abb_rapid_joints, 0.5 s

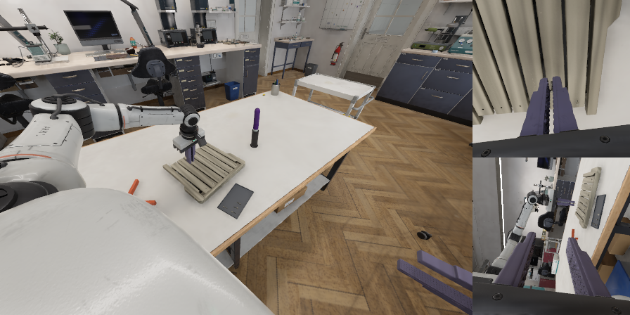R joints 53 64 -80 83 -4 72 -27, 433 -177 979, 0 100 0, 0 0 -100, 46. L joints 81 75 -99 86 74 -76 107, 431 565 841, 0 26 -97, -100 -2 -1, 6. Torso joints 378. Base. Head 38 42. Camera 135 52 1354, 58 46 -67, 62 -78 0
T_ROB_R: MoveAbsJ [53.1,64.0,-80.4,83.0,-4.5,71.5,-27.1], vmax, fine, tool0;
T_ROB_R: g_MoveTo 46.0;
T_ROB_L: MoveAbsJ [80.8,75.0,-98.9,85.9,73.9,-75.7,106.8], vmax, fine, tool0;
T_ROB_L: g_MoveTo 6.1;
Set_torso [378.1];
Set_base [0.0,0.0,0.0];
Set_head [38.4,42.2];

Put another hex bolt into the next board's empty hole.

T_ROB_R: MoveAbsJ [53.5,64.7,-79.8,84.0,-4.6,71.2,-26.1], vmax, fine, tool0;
T_ROB_L: MoveAbsJ [81.1,72.8,-105.7,84.3,57.4,-76.1,113.8], vmax, fine, tool0;
T_ROB_L: g_MoveTo 3.6;
Set_torso [370.7];
Set_head [38.5,42.2];
